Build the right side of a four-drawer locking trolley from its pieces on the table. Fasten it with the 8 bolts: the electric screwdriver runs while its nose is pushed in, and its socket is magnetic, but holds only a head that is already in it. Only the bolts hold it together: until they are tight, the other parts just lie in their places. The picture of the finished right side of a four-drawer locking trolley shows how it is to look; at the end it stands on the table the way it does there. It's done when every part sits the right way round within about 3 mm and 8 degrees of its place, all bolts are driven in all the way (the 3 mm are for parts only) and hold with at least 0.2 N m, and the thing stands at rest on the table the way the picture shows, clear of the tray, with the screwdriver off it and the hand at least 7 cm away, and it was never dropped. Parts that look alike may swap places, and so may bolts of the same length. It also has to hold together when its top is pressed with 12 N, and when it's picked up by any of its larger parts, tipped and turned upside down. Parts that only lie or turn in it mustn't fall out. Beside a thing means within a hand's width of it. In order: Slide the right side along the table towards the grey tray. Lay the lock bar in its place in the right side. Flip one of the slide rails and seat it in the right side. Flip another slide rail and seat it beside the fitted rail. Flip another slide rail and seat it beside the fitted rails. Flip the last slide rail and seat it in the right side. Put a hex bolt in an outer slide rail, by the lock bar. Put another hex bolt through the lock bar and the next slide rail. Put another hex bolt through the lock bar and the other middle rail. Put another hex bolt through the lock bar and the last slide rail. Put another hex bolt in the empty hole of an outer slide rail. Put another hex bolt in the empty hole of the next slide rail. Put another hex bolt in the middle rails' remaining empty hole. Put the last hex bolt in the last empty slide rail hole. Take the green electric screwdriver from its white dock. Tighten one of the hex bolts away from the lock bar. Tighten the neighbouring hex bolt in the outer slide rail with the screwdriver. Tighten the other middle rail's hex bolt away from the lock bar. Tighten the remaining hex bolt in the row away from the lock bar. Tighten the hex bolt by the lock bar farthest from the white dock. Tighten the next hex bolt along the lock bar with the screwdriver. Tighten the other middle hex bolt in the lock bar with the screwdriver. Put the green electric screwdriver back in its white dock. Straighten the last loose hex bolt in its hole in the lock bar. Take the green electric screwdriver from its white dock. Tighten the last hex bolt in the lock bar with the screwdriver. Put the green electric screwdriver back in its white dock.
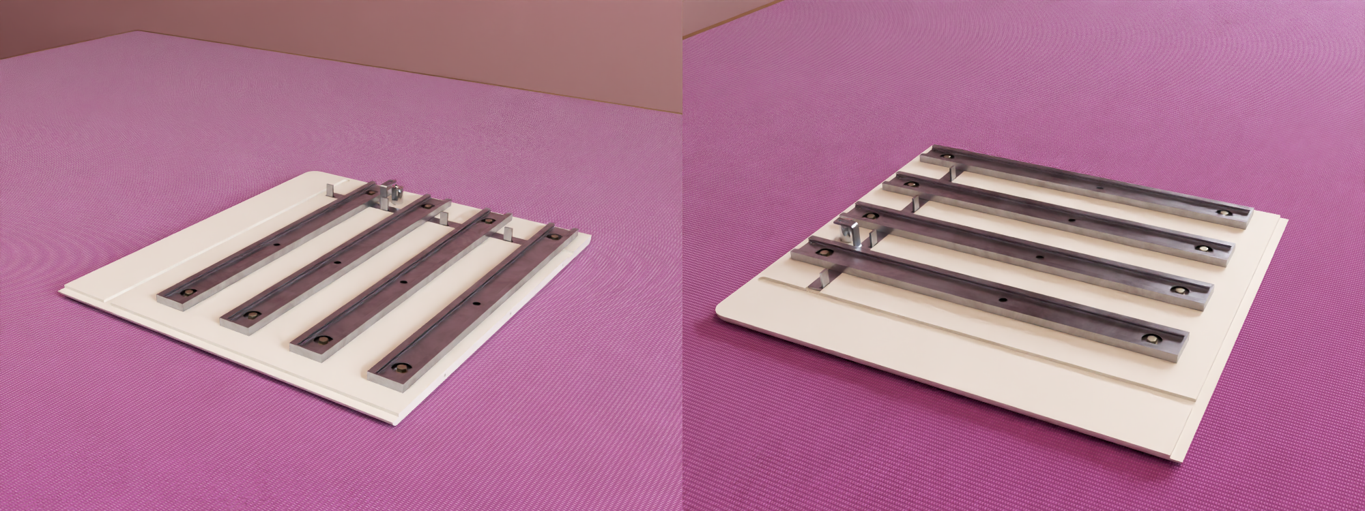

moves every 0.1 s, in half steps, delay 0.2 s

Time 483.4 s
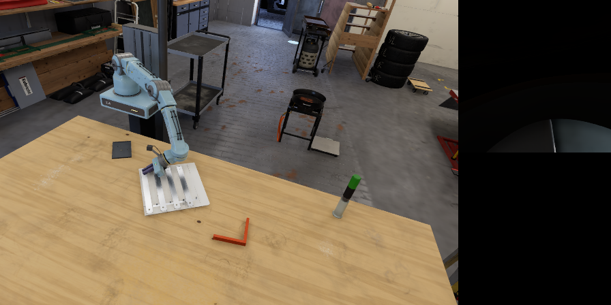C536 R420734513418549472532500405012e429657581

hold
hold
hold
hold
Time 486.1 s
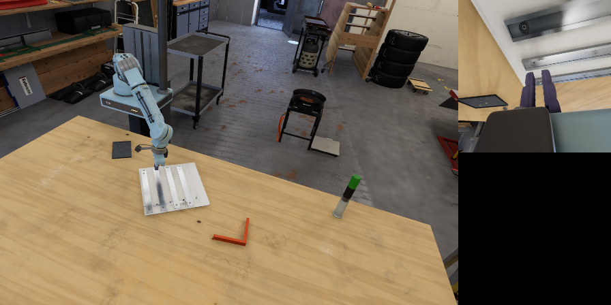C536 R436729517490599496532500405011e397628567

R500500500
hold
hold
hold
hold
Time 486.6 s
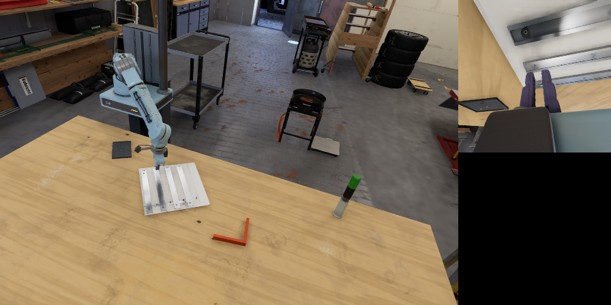C536 R436728517492600497532500405011e396628567

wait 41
R500496500
R497486503500506500500
R494478507500518500500
R492484512501538498500
R491498518501556498500
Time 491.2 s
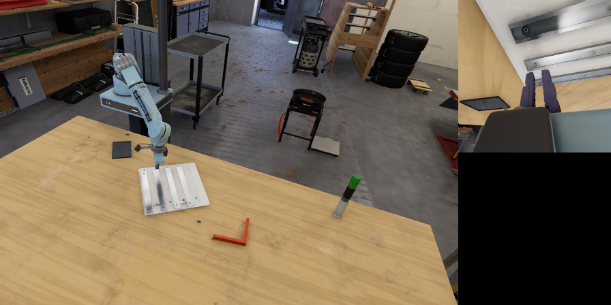C536 R435726518492600497526500403011e396626568

R488502520501564498500
R487502523501568498500
R487502523500568500500
R487502523500568500500
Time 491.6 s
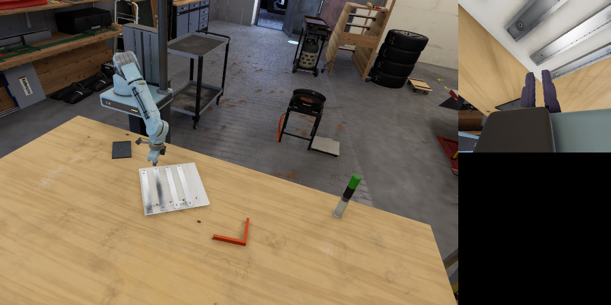C536 R433726522493600501479500402011e396622569

R488500522501568498500
R486502521501568498500
R486502521500568500500
R488500522498568499500
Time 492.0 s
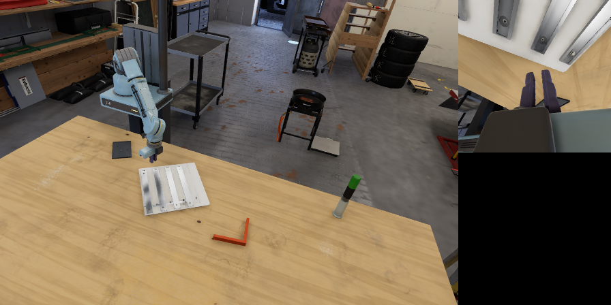C536 R430726527495600504438500421011e396619571

R486500521498566499500
R486502521500568500500
R488502520500568500500
R488502520498568499500
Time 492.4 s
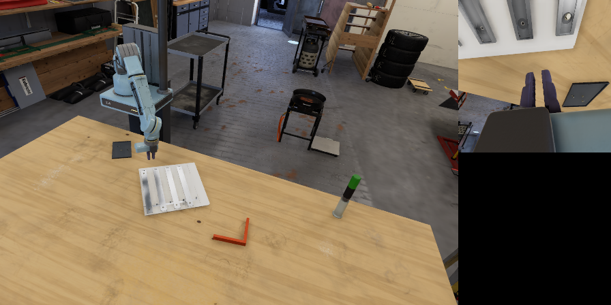C536 R427726532498600505405500469011e398613574

R486502521498568499500
R486504521500568500500
R487502517500568500500
R489502518498568501500
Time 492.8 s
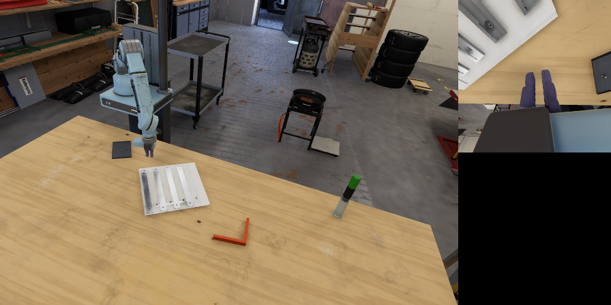C536 R424727536501600505402500521011e400610577

R488502520498566501500
R488502522500568500500
R486502521500568500500
R486502521499566502500
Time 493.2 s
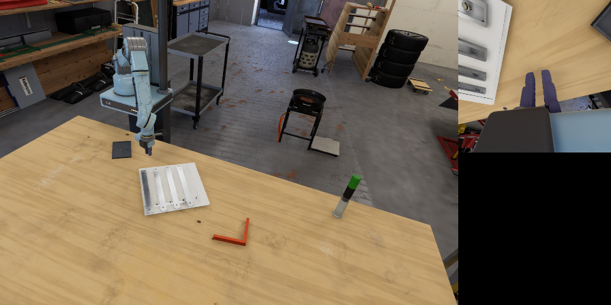C536 R421727541502600502426500567011e404607580

R486502521499568502500
R486502521499568502500
R484502520499570502500
R486502519499566502500
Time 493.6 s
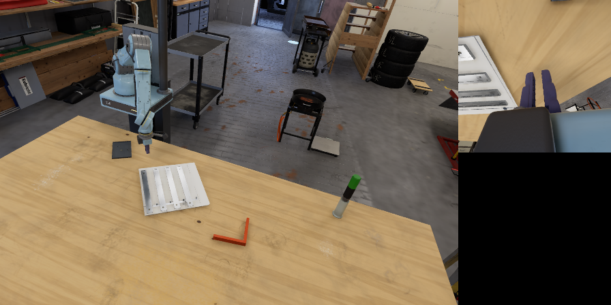C536 R418728545502600501470500595011e409605584

R486502519500566500500
R488502520500566500500
R486502521501566502500
R488502520501558502500
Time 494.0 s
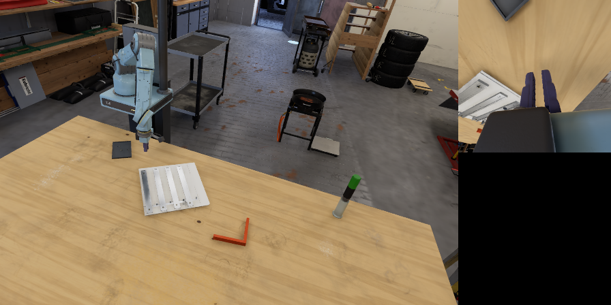C536 R415728550501600500521500598011e413604587

R492502514500544500500
R493502509500528500500
R497500503500512500500
hold
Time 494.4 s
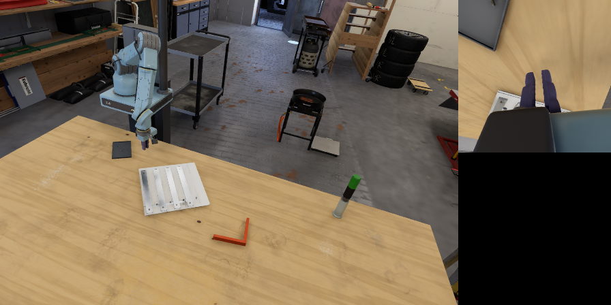C536 R413729553501600500552500586011e416604589

hold
hold
hold
B500494500
B500482500
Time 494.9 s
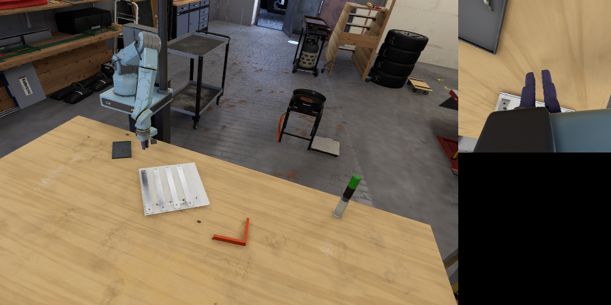C536 R413729553501600500554500584011e416604589

B500468500
B500455500
B500448500
B499444499
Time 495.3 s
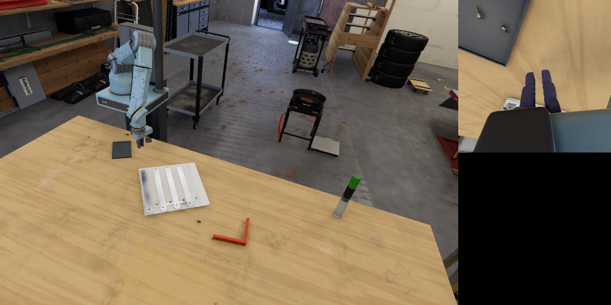C536 R401729557500600500554500584011e404604594

B499442499
B500445500
B500453500
B500463500
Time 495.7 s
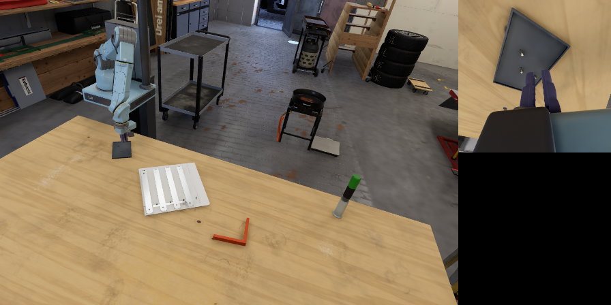C536 R377728566501600500554500584011e380604602

B500474500
B500488500
hold
hold
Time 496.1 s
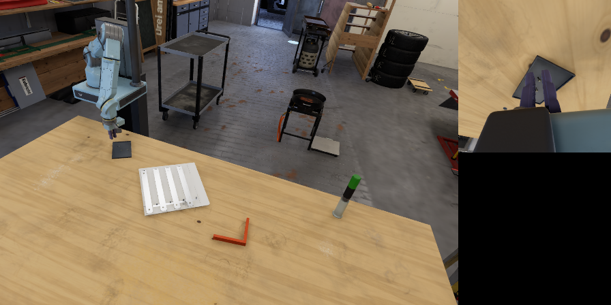C536 R366728570501600500554500584011e369604606

hold
hold
hold
hold
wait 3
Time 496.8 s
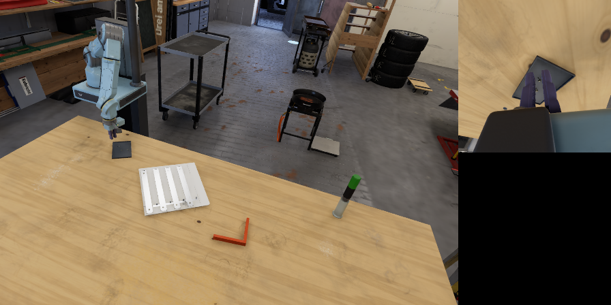C536 R366729570500600500554500584011e369604606

hold
R500504500
R500514500
R500522500
R500524500
R502520501
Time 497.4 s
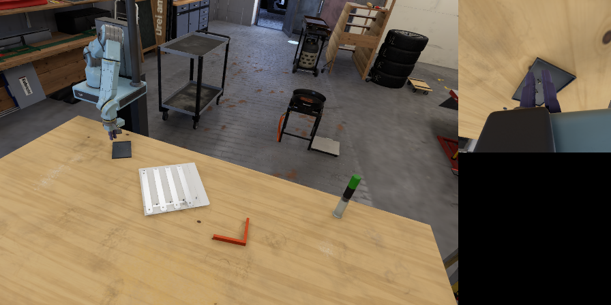C536 R366731570500600500554500584011e369606605

hold
R500502500
hold
hold
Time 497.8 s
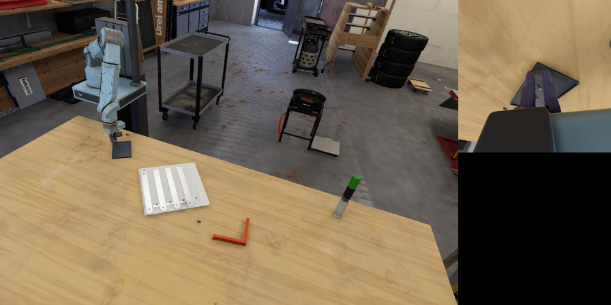C536 R366734570500600500554500584011e369608603

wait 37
R505500495501496502500
R518500486504490507500
R531500479509484513500
R536498475510478517500
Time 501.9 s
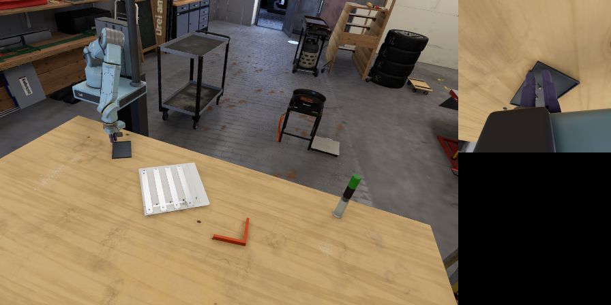C536 R368734569498600501551500586011e373610605

R536500475507478519500
R534502476506478516500
R526506482505484512500
R510512493
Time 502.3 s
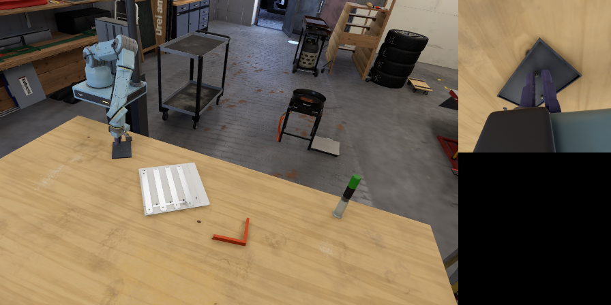C536 R376734563485599506536500593011e385619610

R504516499
R500514500
R498512499
hold
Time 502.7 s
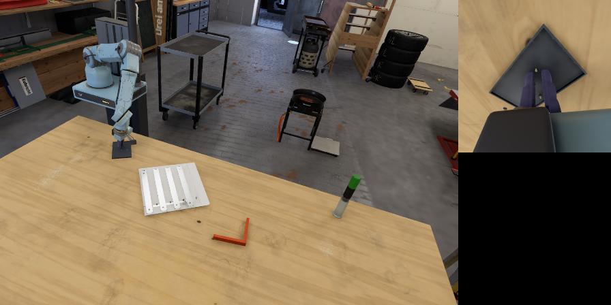C536 R377737562482598507534499594011e387623610

R500502500
hold
hold
R500502500500500500489
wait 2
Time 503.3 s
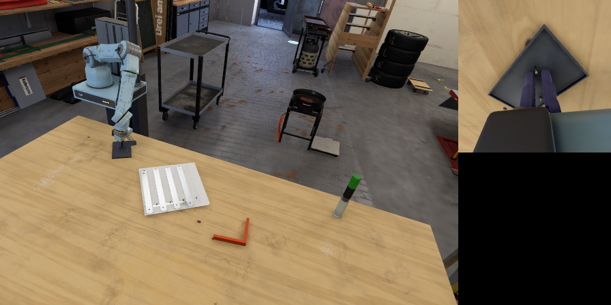C536 R377737562482598507534500594011e387623610

hold
hold
hold
hold
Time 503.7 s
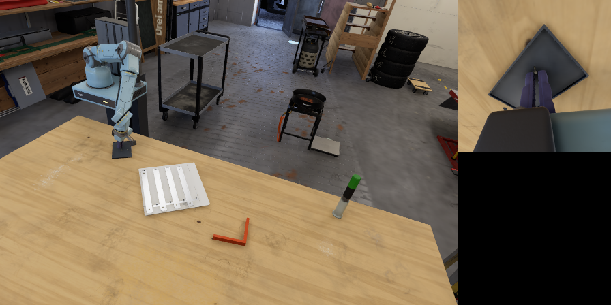C536 R377737562482598507534500594006e387623610

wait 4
R500490500
R502474501
R505454495499496496500
R508442486497492489500
R516452471492486475500
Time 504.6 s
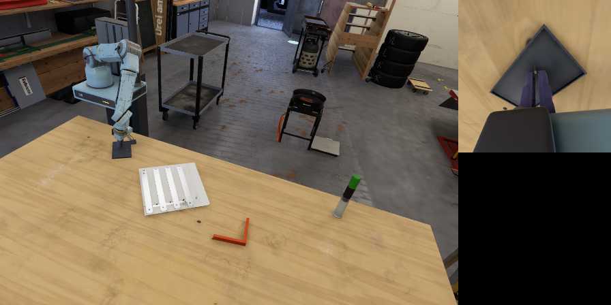C536 R377734562482598507534500594006e387621611

R529474456489478457500
R534490445490472447500e387470429
R534492443491470442500e384490426
R537492448493470442500e391512430
